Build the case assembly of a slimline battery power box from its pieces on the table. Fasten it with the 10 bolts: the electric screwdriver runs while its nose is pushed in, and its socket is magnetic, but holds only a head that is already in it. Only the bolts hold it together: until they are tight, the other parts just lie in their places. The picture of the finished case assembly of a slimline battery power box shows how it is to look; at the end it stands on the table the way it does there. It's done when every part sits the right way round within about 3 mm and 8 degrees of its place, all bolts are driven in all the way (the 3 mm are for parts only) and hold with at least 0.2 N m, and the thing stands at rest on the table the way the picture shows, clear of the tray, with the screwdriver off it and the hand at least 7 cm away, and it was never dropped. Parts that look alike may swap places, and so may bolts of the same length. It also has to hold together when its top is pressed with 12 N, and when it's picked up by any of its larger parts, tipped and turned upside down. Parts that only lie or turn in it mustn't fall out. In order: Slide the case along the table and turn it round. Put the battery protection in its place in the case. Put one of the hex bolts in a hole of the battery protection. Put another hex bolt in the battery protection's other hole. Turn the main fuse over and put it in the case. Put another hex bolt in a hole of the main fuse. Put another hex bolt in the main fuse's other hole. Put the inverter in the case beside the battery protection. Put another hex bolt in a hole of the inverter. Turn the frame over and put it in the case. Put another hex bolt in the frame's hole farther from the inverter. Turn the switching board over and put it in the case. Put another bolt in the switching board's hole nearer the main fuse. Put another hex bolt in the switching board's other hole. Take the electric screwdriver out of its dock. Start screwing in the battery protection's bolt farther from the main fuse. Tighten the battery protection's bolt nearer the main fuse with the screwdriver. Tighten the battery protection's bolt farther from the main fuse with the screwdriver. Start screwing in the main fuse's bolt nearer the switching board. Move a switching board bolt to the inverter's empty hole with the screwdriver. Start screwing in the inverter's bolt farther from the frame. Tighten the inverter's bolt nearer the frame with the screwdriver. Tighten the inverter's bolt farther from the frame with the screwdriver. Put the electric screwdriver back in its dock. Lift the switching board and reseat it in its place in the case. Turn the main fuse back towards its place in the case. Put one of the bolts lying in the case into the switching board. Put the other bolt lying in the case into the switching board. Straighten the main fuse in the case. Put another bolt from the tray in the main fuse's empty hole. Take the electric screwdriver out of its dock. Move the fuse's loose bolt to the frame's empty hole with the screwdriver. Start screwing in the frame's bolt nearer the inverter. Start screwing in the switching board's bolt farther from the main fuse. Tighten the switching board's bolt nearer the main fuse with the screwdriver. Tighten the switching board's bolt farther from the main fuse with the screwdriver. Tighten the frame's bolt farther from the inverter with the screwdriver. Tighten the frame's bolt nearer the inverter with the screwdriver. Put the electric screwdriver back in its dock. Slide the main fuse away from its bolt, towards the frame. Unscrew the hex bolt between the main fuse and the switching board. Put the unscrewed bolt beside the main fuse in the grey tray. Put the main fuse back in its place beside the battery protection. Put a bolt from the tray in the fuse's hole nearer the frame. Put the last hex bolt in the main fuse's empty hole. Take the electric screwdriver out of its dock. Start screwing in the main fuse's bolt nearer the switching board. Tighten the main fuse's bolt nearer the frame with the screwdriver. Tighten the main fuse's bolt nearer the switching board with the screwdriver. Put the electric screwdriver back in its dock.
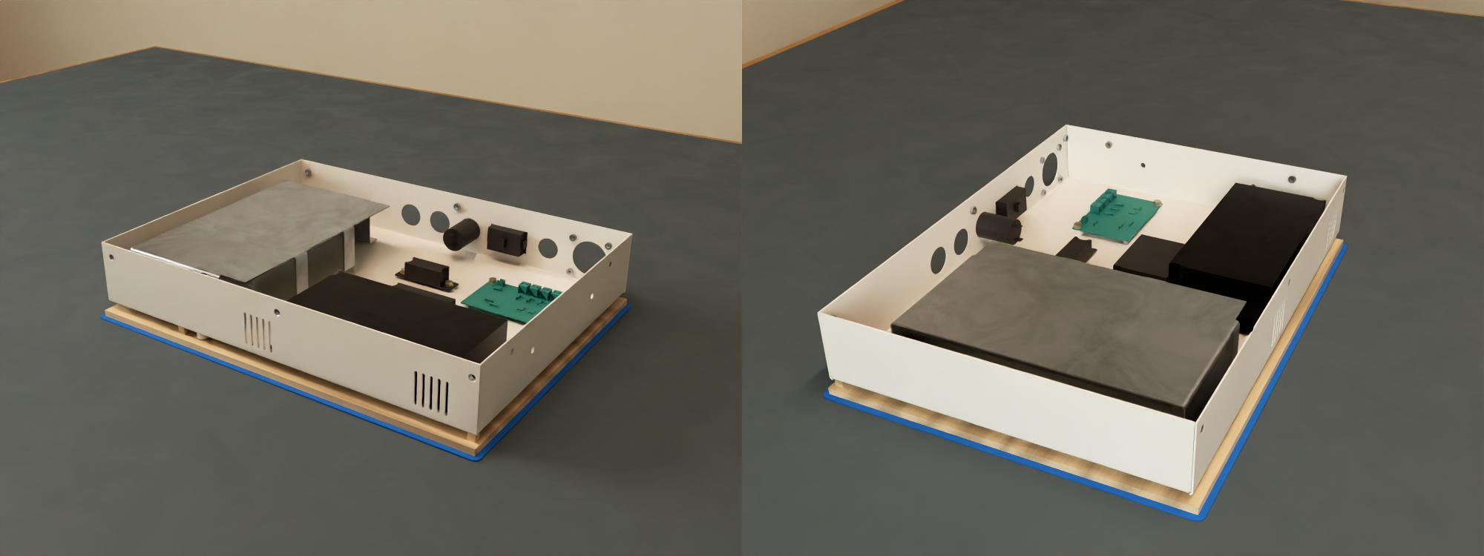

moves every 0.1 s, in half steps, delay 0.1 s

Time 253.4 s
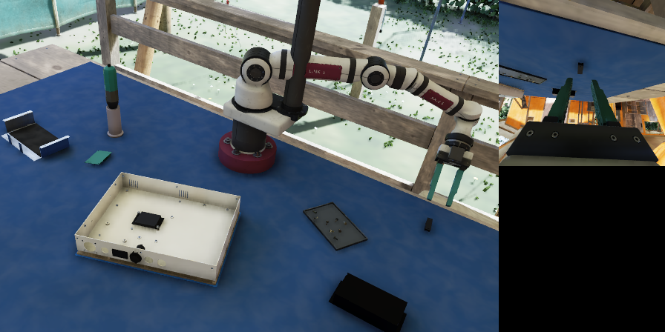C536 R641681474471570435591500459036

R496512495
hold
hold
hold
hold
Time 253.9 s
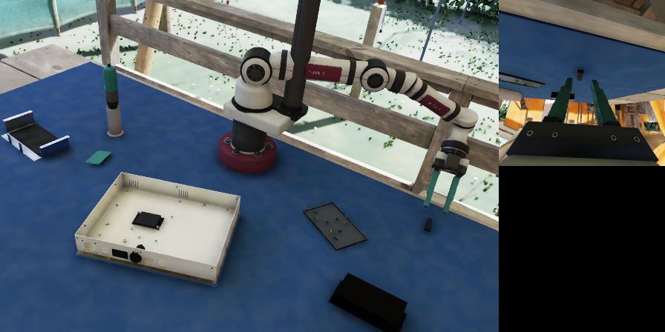C536 R640685473471570435591500460036

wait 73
R498506499501502498500
R493518500
R489524495
R491524486
R491520481
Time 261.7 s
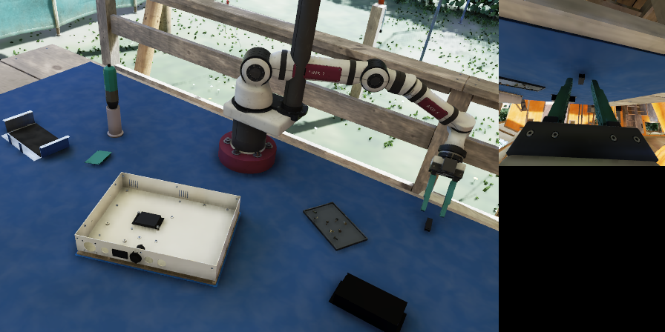C536 R639689472471571435591500459036

R495516484
R497512490
hold
hold
hold
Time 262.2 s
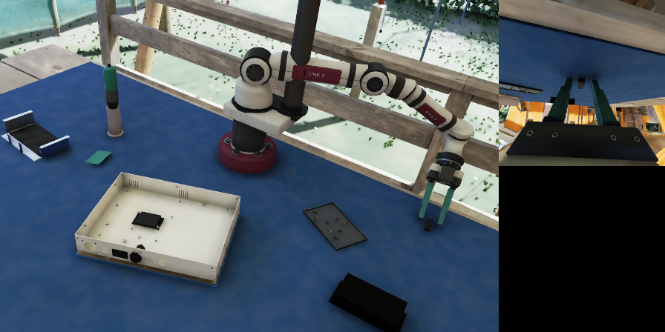C536 R638692469471571435591500459036

R500500500500502500464
hold
hold
hold
hold
hold
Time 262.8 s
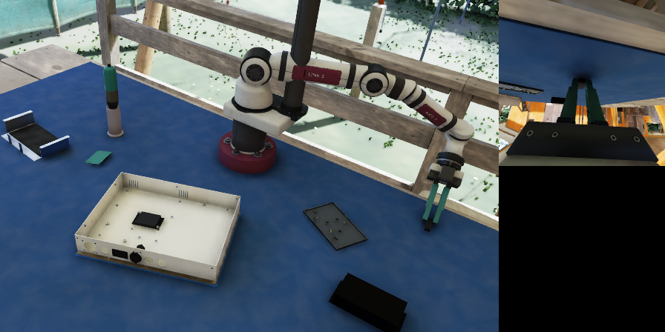C536 R638692469470571436591500458013

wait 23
R500492500
R497474500
R493464500
R486464499
R476466500499500502500
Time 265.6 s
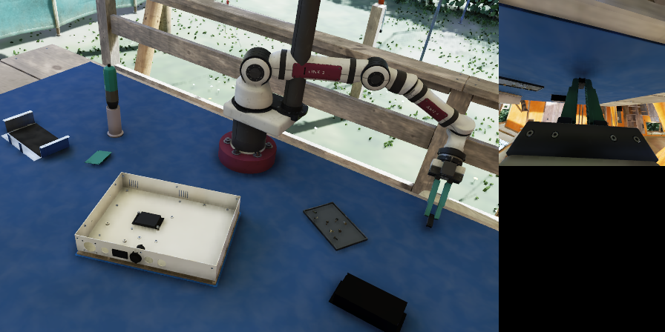C536 R637687469471571435591499458012

R464466501
R455468504499500502500
R448470507
R441472509
R436474510
